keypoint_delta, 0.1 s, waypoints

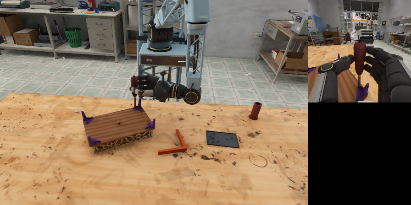R -81 503 887, -97 2 25, 26 4 97, 29, tips 0 -27 175, 30 25 177, 0 26 178, -30 24 178. Camera 702, 1 56 83, 100 -2 0

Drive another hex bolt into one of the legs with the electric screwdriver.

R500501502504503514496502486t500520493i500489496m500490497r500490496
